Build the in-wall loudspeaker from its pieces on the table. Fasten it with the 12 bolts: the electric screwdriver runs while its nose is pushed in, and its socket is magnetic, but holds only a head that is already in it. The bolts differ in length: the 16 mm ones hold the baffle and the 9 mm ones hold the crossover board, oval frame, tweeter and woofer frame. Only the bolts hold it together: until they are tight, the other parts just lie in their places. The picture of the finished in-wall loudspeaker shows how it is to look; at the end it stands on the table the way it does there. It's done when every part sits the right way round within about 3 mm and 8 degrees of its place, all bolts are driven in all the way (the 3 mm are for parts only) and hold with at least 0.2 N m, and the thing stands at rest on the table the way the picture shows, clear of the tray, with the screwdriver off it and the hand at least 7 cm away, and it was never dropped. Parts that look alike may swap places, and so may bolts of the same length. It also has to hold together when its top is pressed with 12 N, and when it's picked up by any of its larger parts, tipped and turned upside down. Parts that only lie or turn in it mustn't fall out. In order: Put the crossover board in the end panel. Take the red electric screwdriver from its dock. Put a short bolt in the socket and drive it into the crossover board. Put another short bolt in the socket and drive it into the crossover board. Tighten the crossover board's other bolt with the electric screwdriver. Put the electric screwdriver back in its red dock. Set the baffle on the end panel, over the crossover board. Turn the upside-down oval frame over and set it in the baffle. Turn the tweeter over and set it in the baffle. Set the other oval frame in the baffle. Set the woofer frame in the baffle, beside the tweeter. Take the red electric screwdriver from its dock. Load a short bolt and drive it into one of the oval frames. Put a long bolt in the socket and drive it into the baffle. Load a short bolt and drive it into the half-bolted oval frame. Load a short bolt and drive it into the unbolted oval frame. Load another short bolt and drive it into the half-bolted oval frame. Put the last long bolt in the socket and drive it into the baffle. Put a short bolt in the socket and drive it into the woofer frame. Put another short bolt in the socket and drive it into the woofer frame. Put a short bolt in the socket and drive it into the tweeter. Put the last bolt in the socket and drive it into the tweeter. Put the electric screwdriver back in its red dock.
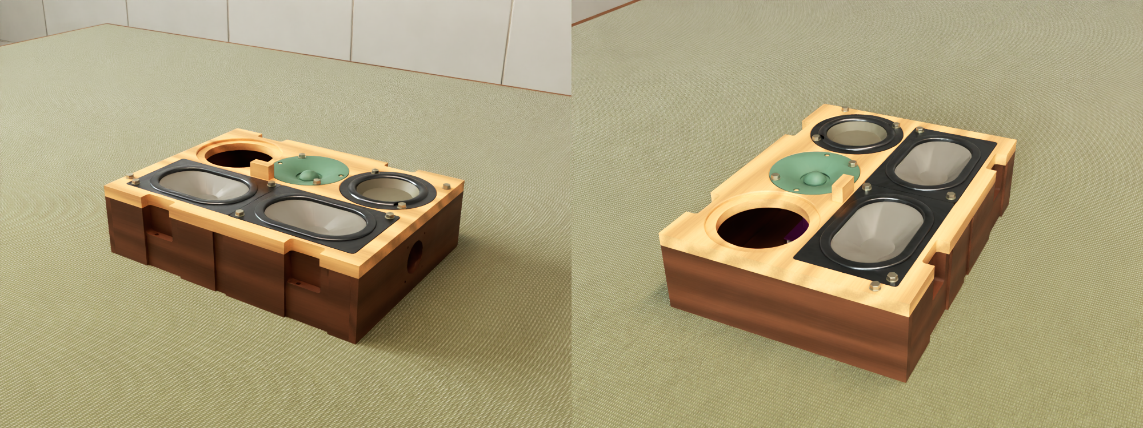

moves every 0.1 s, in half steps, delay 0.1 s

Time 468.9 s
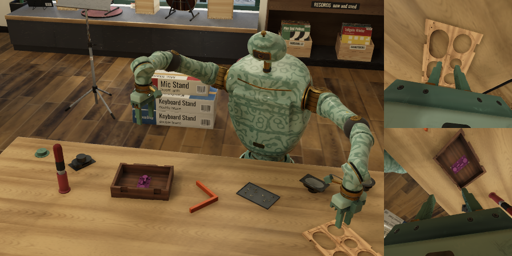C530 R454707617497600502446500416065e478668684 L630751519500600501588499547030e654696587

L502514501
L503532499
L504548497
L504558497
L503558499499500497500
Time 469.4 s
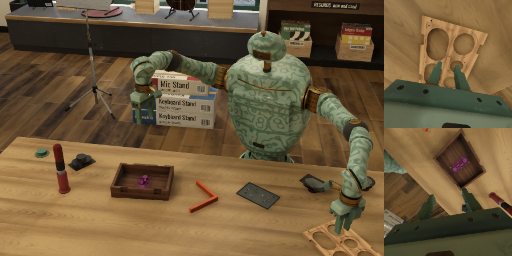C530 R454707617497600502446500416065e478668684 L630759519501600501588499547030e653699586

L504546502
L501532503
L501520503
L499514502
hold
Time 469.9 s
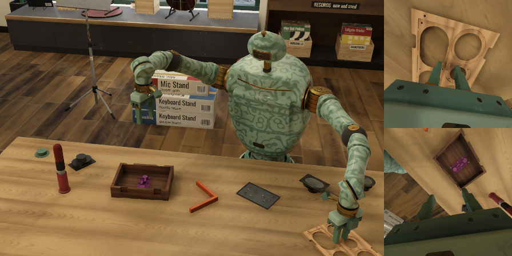C530 R454707617497600502446500416065e478668684 L631769519502600501588498547030e653705586

hold
L502498501
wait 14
L500498500500500500470
hold
hold
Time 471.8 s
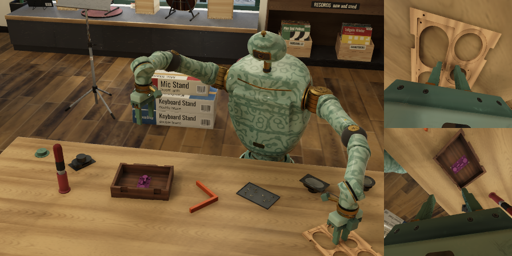C530 R454707617497600502446500416065e478668684 L631769519502600501588498547022e653705586

hold
hold
hold
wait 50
L501494503
L500486500
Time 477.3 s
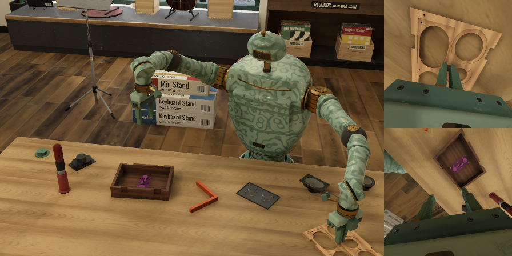C530 R454707617497600502446500416065e478668684 L631769519502600501588498547007e653705586

L500476500
L499464502
L501448503
L499438502
L499448502
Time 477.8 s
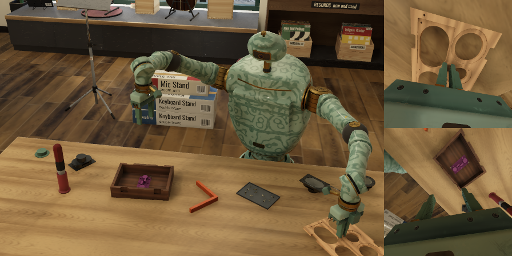C530 R454707617497600502446500416065e478668684 L631759519501600501588498547007e653700586

L499464502
hold
hold
hold
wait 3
B501497501
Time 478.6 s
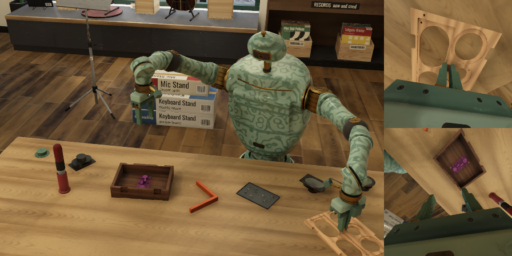C530 R454707617497600502446500416065e478668684 L630755519502600501588498547007e653698586

B502491504
L499496502 B504483507
B505475510
B507467513
B509459517
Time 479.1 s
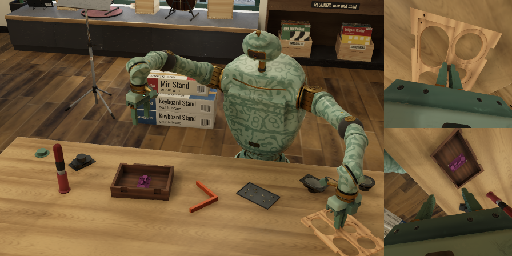C530 R448707616497600502448500415065e469668684 L626755523502600501587498549007e647698591

B512452520
B513445522
B514440524
B515436526
B516432528
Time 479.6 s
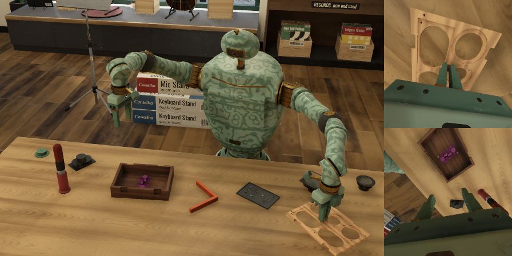C530 R431707612497600502454500411065e450668682 L615754532502600501583498555007e633698600

B517430529
B518428529
B518428529
B517428529
B517430529
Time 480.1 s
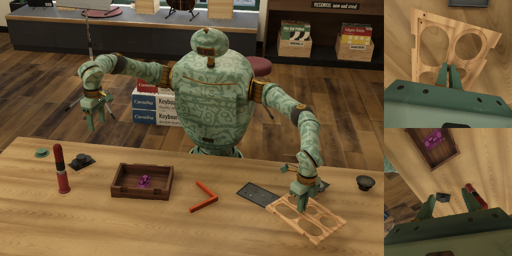C530 R406707604497600501464500407065e419668675 L599754544502600501577498564007e610698613

B516432528
B515436526
B514441524
B513446522
B511452519
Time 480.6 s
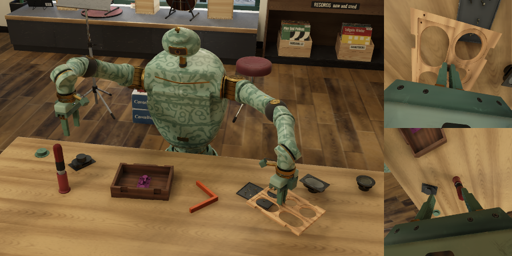C530 R385707595497600501473500404065e391668667 L582754553501600501571498571007e586697623

B509459516
B508466513
B506474511
B504483507
B502492503
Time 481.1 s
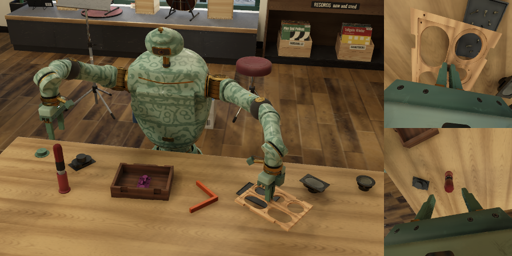C530 R374707588497600501478500402065e373668660 L573754557501600501567498574007e571698628

hold
hold
hold
hold
hold
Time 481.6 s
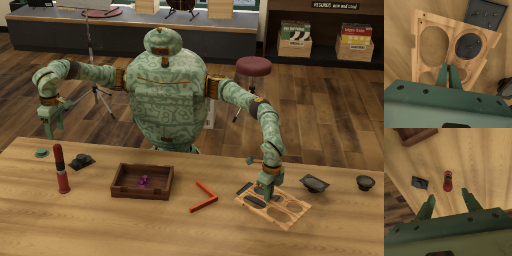C530 R374707588497600501478500402065e372668660 L573754557501600501567498574007e570697628

hold
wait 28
L499492502
R501496503 L499484502
R501492503 L495476506
R500490504 L486470511500498500500
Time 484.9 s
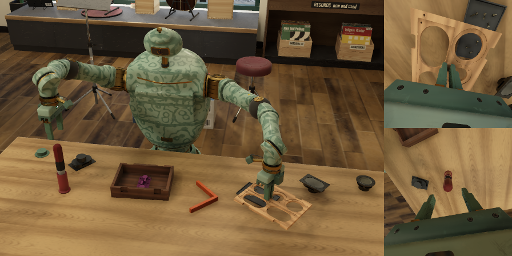C530 R374707588497600501478500402065e373668660 L572753557501600501567498574007e571697629

R501492512 L466472523500494500500
R501496521500498500500 L443478536500490500500
R502500535 L425484549500488500500
R507506548500496500500 L416490558502488501500
R510512559500494500500 L411490560502486501500
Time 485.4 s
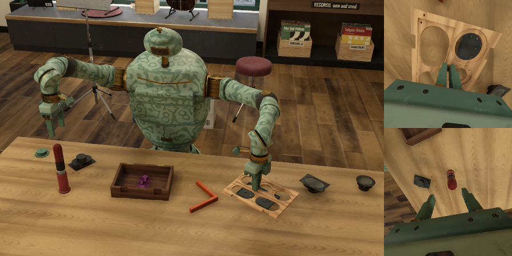C530 R374706593497600501479500402065e369667664 L559748566502600501561498579007e577693634

R511518566500494500500 L407490558501486503500
R511520571501494498500 L405490557499486502500
R510518573501494498500 L407492558500486500500
R513522572501494498500 L407492558502486501500
R512526569501492498500 L405492557501486503500
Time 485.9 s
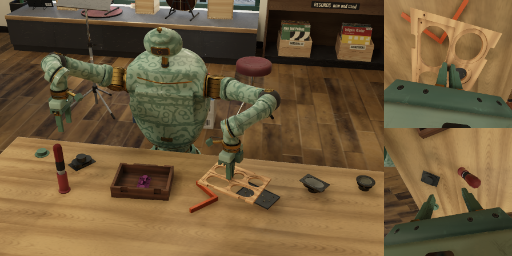C530 R377711610496600500485499401065e355669677 L536746580502600501551498586007e581692636

R512534565501490498500 L408490556501486503500
R508540563503488499500 L410490557502486501500
R508548558503488499500 L410490557502486501500
R507552556500486500500 L408492556500486500500
R508554554500484500500 L408490556500486500500
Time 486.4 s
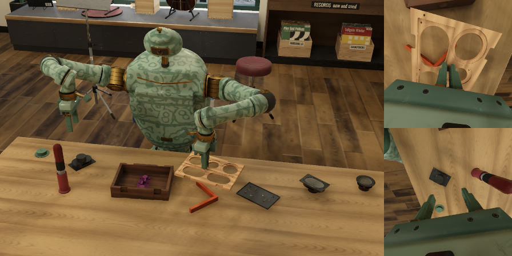C530 R380723628497600499496499400065e344678691 L510744596501600502538498593007e573691631

R508552554501484498500 L410490557500488500500
R507550556503486499500 L410492557501488503500
R506550555501486498500 L408496556501486503500
R506546550500484500500 L408496556500486500500
R505544543500484500500 L408492556500486500500
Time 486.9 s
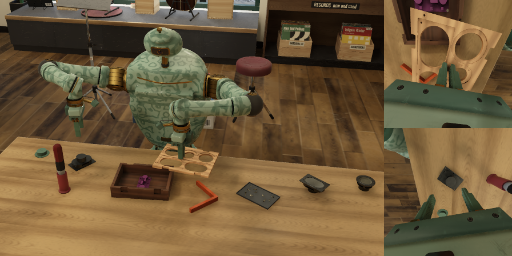C530 R382735640497600499508499400065e339685698 L488742609501600502527498596007e561691625

R503542529500484500500 L409492559500486500500
R500542509501486498500 L411494560500486500500
R496542487501488498500 L410494557501488503500
R493542470500490500500 L410494553501488503500
R494538463500490500500 L415492551500488500500
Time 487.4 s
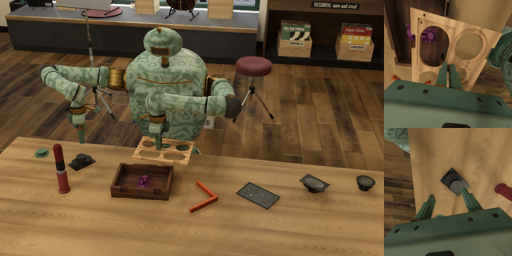C530 R382747642498600499521500402065e337691702 L465741624500600502515498599007e540691620

R495532466500492500500 L420492551500488500500
R498522474 L440494539499490502500
R498514483499498502500 L463496524e462510503
L484498510501498503500
hold
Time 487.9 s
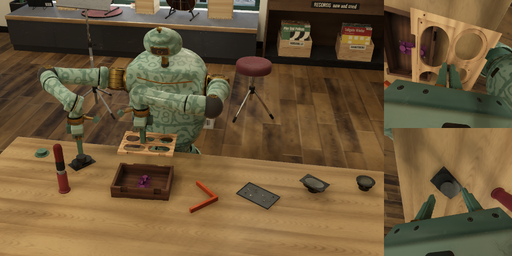C530 R381753635497600499526500403065e339691695 L449740634500600502507498600007e521692620

hold
hold
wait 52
L499498497
L499502488
L498508470
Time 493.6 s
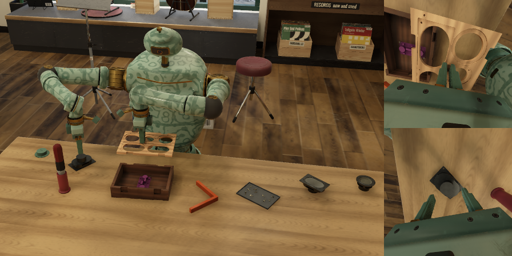C530 R381753635497600499526500403065e339691695 L449740633500600502507498600007e521692620

L498516447498500499500
L496520428
L496524419
L496524415
L498526416
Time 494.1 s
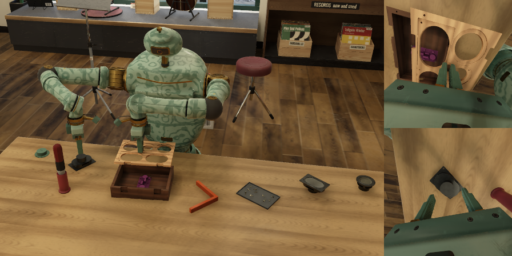C530 R381753635497600499526500403065e339691695 L448744619500600502507498600007e521693620

L497526422
L497528436
L497528453498502499500
L498526474
L497520492
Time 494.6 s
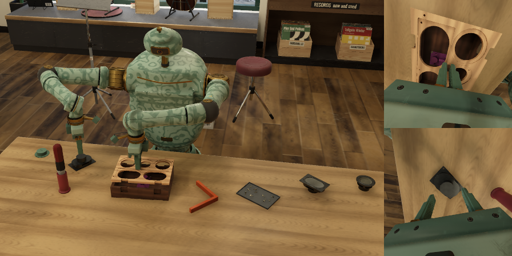C530 R381753635497600499526500403065e339691695 L447752601500600502507498600007e517696620

L500512500
L500508500
L500508500
hold
L502502501500498500500
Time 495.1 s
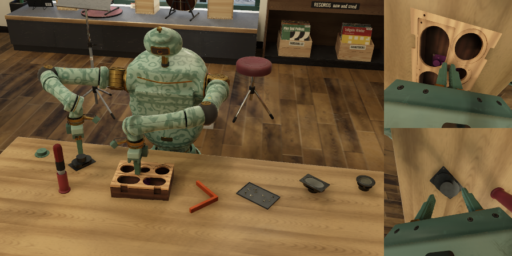C530 R381753635497600499526500403065e339691695 L447756599501600502508498600007e516699620

hold
L503500504
L500500504
L497500505500502500500
L495502504
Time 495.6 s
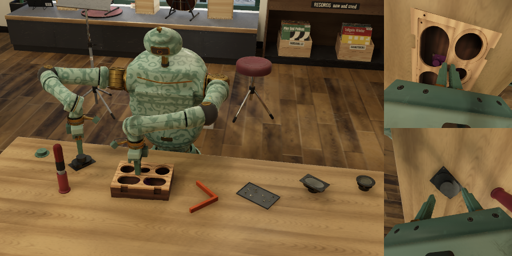C530 R381753635497600499526500403065e339691695 L447756599500600501507499600007e516699620

L497502501
L501500498500502500500
L504500497
L504500497500500500500
L504500502500498500500
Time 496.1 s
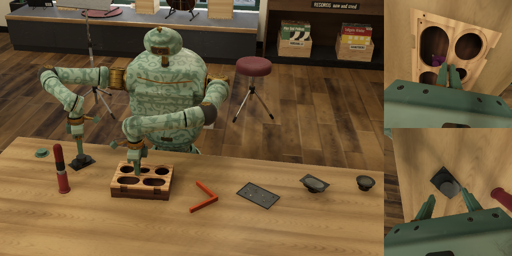C530 R381753635497600499526500403065e339691695 L446757599500600502508498600007e516699620

hold
L499500502500498500500
hold
hold
L500500500
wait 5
L500500500500500500519
